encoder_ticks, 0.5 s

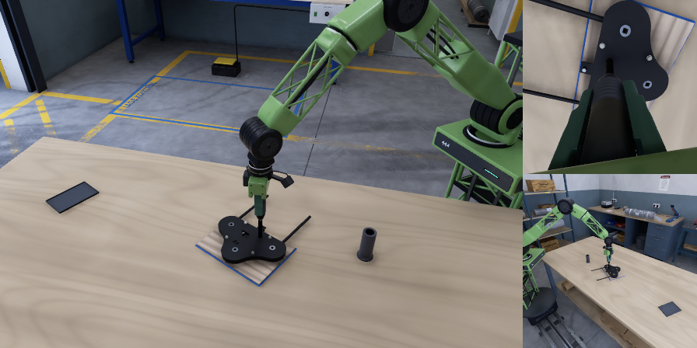R joints -1 49 86 -1 44 34, 971 8 136, 1 -1 -100, 55 83 0, 30. Torso joints 640. Base. Camera 1352 837 923, -34 -74 -59, -91 42 0
2041,2611,3027,2039,2551,2440,30,640,0,0,2048

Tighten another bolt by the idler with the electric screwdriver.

2040,2616,3028,2035,2547,2444,15,640,0,0,2048
